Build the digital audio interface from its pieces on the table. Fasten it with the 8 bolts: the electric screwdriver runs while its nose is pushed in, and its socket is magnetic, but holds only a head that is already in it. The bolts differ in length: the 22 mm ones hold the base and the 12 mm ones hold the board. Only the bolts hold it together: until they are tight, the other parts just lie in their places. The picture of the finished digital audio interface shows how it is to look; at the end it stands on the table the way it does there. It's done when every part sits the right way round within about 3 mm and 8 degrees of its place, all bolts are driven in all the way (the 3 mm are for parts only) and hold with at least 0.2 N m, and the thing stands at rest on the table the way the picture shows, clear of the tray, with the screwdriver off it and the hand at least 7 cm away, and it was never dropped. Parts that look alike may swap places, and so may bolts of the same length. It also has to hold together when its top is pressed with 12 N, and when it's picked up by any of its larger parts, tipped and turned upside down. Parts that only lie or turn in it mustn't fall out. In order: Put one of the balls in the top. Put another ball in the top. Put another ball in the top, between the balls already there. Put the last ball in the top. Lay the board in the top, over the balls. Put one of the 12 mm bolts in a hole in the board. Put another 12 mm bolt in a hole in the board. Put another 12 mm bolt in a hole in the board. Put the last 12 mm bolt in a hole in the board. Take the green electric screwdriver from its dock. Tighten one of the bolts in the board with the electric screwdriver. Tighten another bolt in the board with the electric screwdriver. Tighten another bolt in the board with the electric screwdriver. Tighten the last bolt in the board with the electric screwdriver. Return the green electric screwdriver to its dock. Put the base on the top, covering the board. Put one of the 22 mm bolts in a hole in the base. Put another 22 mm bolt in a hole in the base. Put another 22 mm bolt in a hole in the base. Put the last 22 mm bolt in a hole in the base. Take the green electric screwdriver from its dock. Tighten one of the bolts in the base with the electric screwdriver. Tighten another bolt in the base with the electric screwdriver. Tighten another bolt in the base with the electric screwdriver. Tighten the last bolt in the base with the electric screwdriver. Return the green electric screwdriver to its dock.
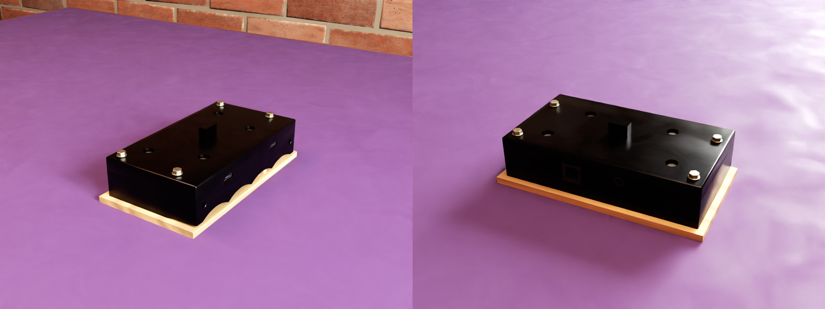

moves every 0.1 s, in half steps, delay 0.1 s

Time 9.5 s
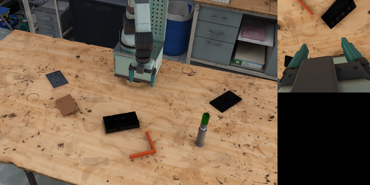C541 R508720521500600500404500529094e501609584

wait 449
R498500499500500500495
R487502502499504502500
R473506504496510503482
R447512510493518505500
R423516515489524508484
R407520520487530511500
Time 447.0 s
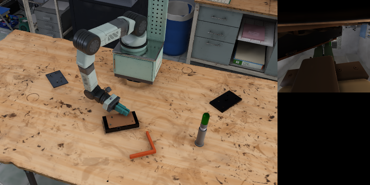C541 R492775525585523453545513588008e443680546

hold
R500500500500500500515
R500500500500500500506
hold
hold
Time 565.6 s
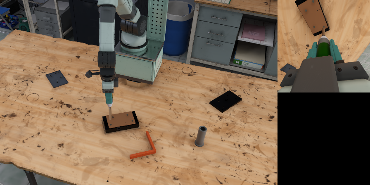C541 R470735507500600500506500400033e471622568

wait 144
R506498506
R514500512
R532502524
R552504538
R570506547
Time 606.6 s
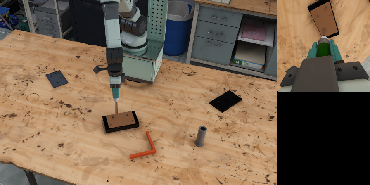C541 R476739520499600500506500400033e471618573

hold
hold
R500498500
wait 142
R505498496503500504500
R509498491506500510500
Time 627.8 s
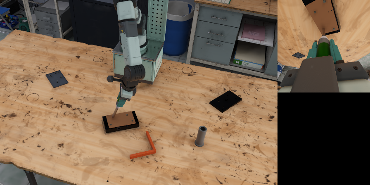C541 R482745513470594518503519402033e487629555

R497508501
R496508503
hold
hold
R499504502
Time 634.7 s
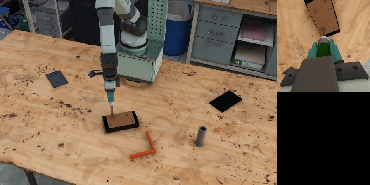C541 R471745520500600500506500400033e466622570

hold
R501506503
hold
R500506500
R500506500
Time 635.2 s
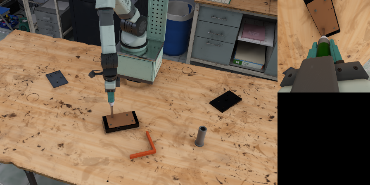C541 R471745520499600500506500400033e467622570

hold
hold
R499506502
hold
hold
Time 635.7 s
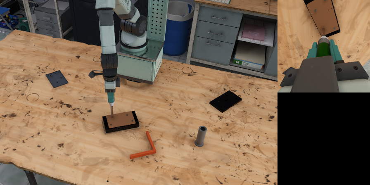C541 R471746520499600500506500400033e466622570

R500506500
hold
hold
R499506502
hold
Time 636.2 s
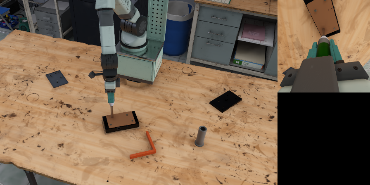C541 R471746520500600500506500400033e466623569

hold
R500506500
hold
hold
R499506502
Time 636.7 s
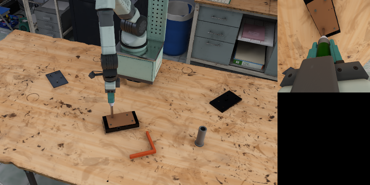C541 R471746520499600501507501400033e466623569

hold
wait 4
R500506500
hold
hold
R499506502
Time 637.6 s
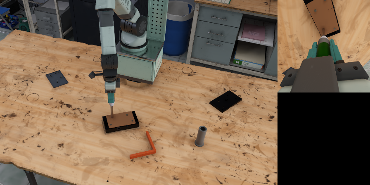C541 R471746520499600500506500400033e466623569

hold
hold
hold
hold
hold
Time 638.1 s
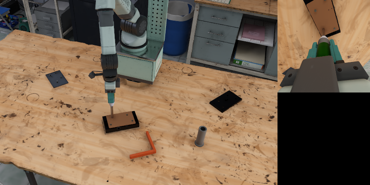C541 R471746520499600500506500400033e466623569

R500508500
hold
hold
R499506502
hold
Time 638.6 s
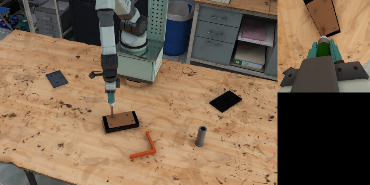C541 R471746520499600501506501400033e466623569

hold
hold
hold
hold
hold
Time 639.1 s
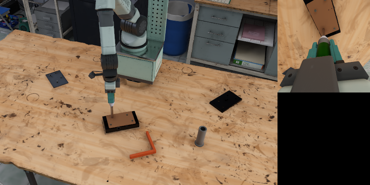C541 R471746520499600500506500400033e466623569

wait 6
R499472502
R499428502
R497428501
R498464499
R499492502
hold
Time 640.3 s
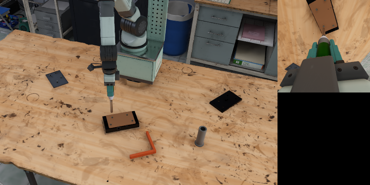C541 R470735520500600501506501400033e468618576

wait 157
R501498498
R509496496
R522492494
R547482489
R569474483
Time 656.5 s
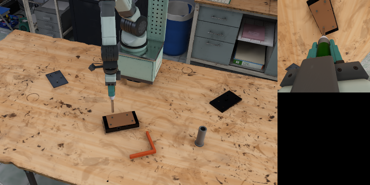C541 R472735520500600501506501400033e469617576

R585472478
R591474475
R597474473
R597474473
R597476473
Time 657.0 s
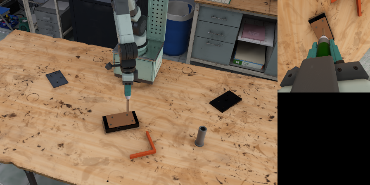C541 R494728514499600501506501400033e479616573

R594478469
R595478468
R595478472
R598480474
R597482473
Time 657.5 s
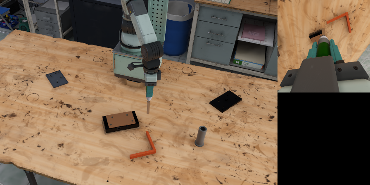C541 R520722506499600501506501400033e489619567

R595484472
R599486472
R598488471
R599490472
R595492472
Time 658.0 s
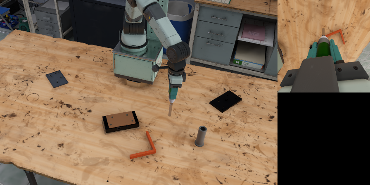C541 R546719499499600501506501400033e502625558

R595494472
R594496469497500501500
R596498470
R592502473
R579508477
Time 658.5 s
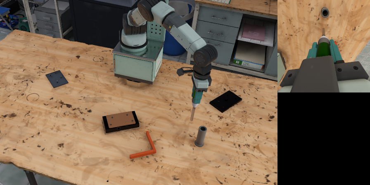C541 R571717492499600500506500400033e519638550

R554518484
R527522492
R508516498
hold
R500500500
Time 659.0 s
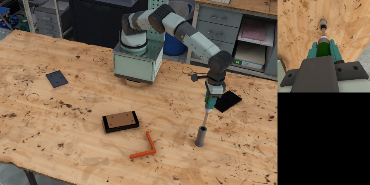C541 R583722488499600500506500400033e529648547

hold
hold
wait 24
R500506500
R499518502
R499536502
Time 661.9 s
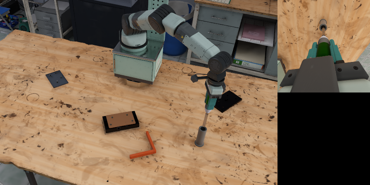C541 R584722488499600500506500400033e529648546

R500552500
R502564501e498528483
R502568501
R502570501
R500572500
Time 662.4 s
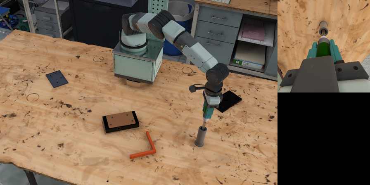C541 R584739488499600500506500400033e529654543

R500560500
R499544502
R499530502
R500524500500500500527
R500516500
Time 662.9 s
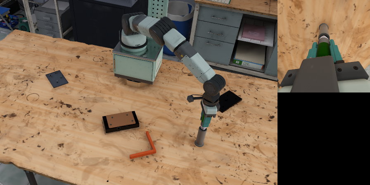C541 R584752489499600500506500400033e530660541

R500508500
hold
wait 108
R500498500
R500488500
R500476500
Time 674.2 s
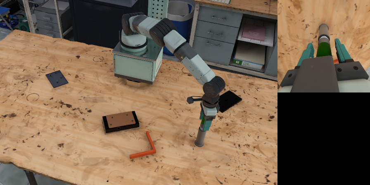C541 R584753488499600500506500400060e530661540

R498450499
R500426500500500500497
R513414505500510500507
R530416516500522500490
R554440530500542500500
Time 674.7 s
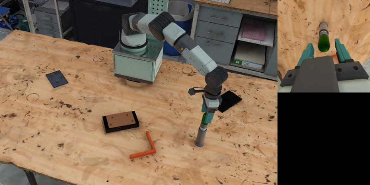C541 R584739489499600500503500400060e530654543

R577460538500558500486
R586482547500568500500
R583490552500570500493
R579500556500570500500
R572508555500568500494
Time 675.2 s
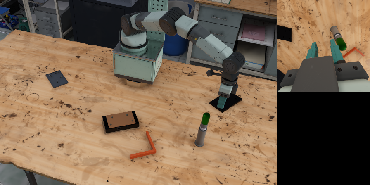C541 R603729499499600500454500411036e543653551

R566516559501570498500
R558520561499570497496
R555526566498570499500
R551532569500570500500
R542542573500570500500
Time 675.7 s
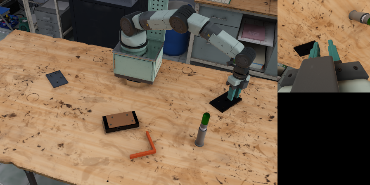C541 R620733515500600500410500456026e555654560

R537548575500570500500
R530554578500568500500
R521560575500566500500
R516564579500564500500
R513564580498562499500
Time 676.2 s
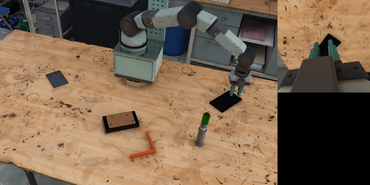C541 R629746535500600500402500517026e564654571

R509566580498558499500
R503568579500556500500
R500568575500552500500
R502564567500546500500
R501552553500534500500
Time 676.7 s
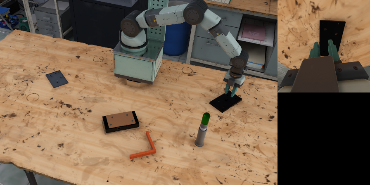C541 R631764556500600500424500565026e572656583

R499536536500524500500
R499514515
R500504504
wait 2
R500500500
hold
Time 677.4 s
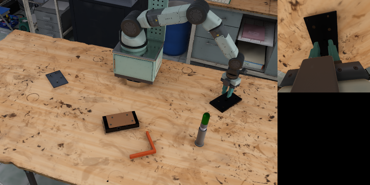C541 R631772564500600500437500578026e575659588

hold
hold
hold
R500500500500502500500
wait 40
R502502501
R504510505
R508520507
R514532512
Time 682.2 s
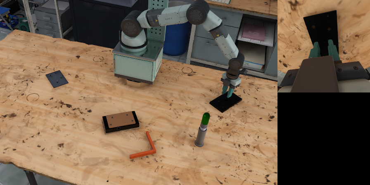C541 R631773565500600500438500579026e576659589

R516540513
R512540511
R506532506
R502526501
R500522500
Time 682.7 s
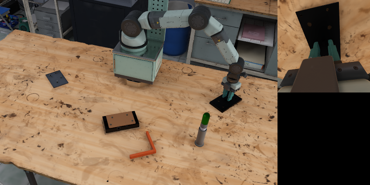C541 R634781567500600500438500579026e579667590

R500512500
hold
hold
R500500500500500500474
hold
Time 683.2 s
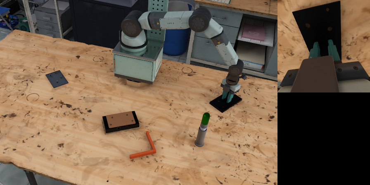C541 R634785567500600500438500579026e580670589

hold
hold
hold
hold
hold
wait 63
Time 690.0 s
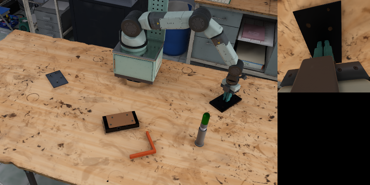C541 R634785567500600500438500579007e580670589

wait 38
R500494500
R500480500
R486468497
R458460489500502500500e474444486
R430464482500504500500
R411474479500508500500
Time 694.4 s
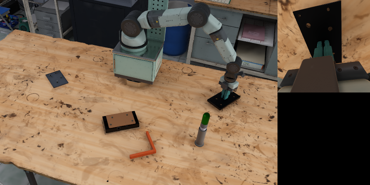C541 R628779566500600500439500579007e577663588

R401482478500508500500
R398484474500508500500
R401484476502508501500
R397484476501508503500
R395484475499508502500
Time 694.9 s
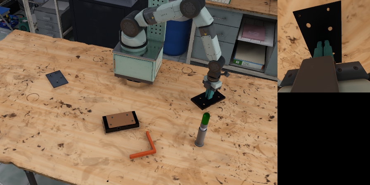C541 R602774560500600500445500583007e566647582

R394486472500508500500
R394488472500508500500
R394488477502508501500
R396488478502508501500
R401488476500506500500
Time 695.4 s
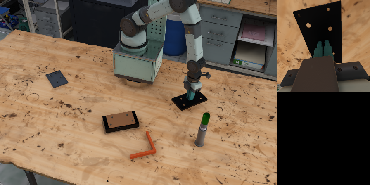C541 R574771553500600500451500587007e553637574

R401492476499506502500
R398494479499508502500
R393494478500508500500
R393494476500508500500
R394494477502508501500
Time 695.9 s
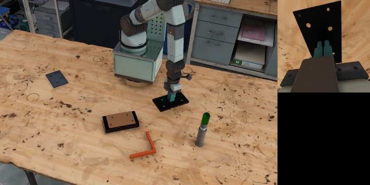C541 R547769547501600499457501590007e537632565

R398492479501508503500
R398492479499508502500
R394496477500508500500
R394498474500508500500
R398498474500508500500
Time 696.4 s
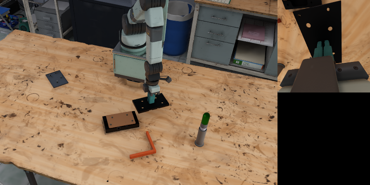C541 R519768540500600500463500593007e517629557

R400500475500508500500
R400500475500508500500
R402500474499508502500
R405502473499508502500e420508497
R420502479
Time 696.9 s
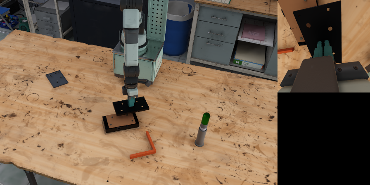C541 R493768534500600499470500595007e494630553

R443500487500504500500
R467498493
hold
hold
hold
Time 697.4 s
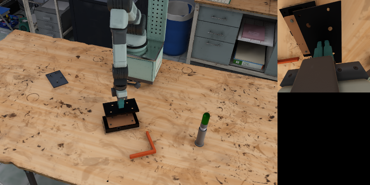C541 R482769531500600500472500596007e482631553

hold
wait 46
R500500491
R501502478
R501506457
R501508444
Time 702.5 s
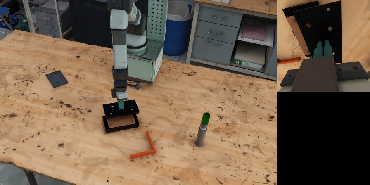C541 R482769528500600500472500596007e482632553

R501512448
R502514462
R503518477
R501518489
R500512496
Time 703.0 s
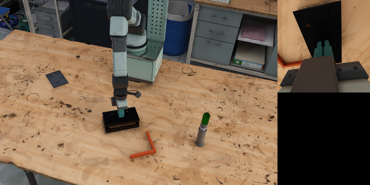C541 R483773518500600500472500596007e482638548

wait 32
R499498502
hold
hold
hold
hold
hold
hold
hold
hold
hold
hold
hold
hold
hold
hold
hold
hold
hold
hold
hold
hold
hold
R498498499
hold
hold
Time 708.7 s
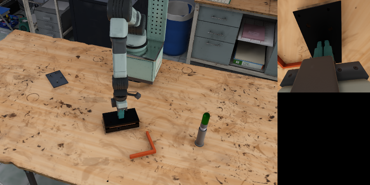C541 R482774518500600500472500596007e482639547

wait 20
R500502500
R500508500
R500510500
R500510500
R500510500
